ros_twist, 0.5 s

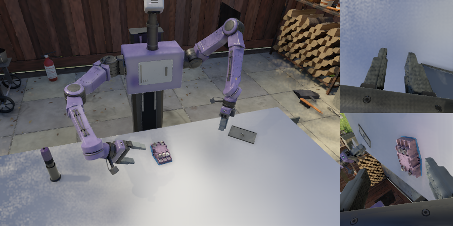R 590 -203 140, -16 83 -54, -3 -55 -83, 86. L 460 294 76, 27 -22 -94, -64 69 -35, 30. Base. Camera 1320 -309 958, -74 25 -62, 29 96 4

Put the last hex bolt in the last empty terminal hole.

right_twist: {linear: {x: 0.000, y: 0.000, z: 0.000}, angular: {x: 0.00, y: 0.00, z: 0.00}}
right_gripper: {position: 0.086}
left_twist: {linear: {x: 0.004, y: 0.185, z: -0.036}, angular: {x: 0.40, y: 0.31, z: -0.81}}
left_gripper: {position: 0.030}
cmd_vel: {linear: {x: 0.000, y: 0.000}, angular: {z: 0.000}}
